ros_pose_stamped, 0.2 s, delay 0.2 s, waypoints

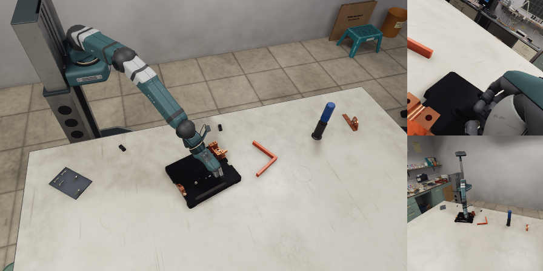R 515 -657 22, 24 -2 -97, 32 -94 10, 7, tips 18 31 106, 18 63 108, 6 44 72. Base. Camera 290 -1282 1047, 17 62 -76, 97 -26 0
pose: {position: {x: 0.5151, y: -0.6574, z: 0.0221}, orientation: {x: 0.979, y: 0.166, z: 0.115, w: 0.032}}
gripper: {position: 0.0070}
thumb: {thumb_x: 0.0178, thumb_y: 0.0314, thumb_z: 0.1065}
index: {index_x: 0.0176, index_y: 0.0631, index_z: 0.1082}
middle: {middle_x: 0.0064, middle_y: 0.0438, middle_z: 0.0721}
base: {forward: 0.0000, left: 0.0000, turn_left: 0.000}

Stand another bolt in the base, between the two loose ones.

pose: {position: {x: 0.5151, y: -0.6574, z: 0.0281}, orientation: {x: 0.979, y: 0.169, z: 0.112, w: 0.030}}
gripper: {position: 0.0079}
thumb: {thumb_x: 0.0179, thumb_y: 0.0315, thumb_z: 0.1065}
index: {index_x: 0.0176, index_y: 0.0630, index_z: 0.1081}
middle: {middle_x: 0.0064, middle_y: 0.0438, middle_z: 0.0745}
base: {forward: 0.0008, left: 0.0000, turn_left: 0.000}
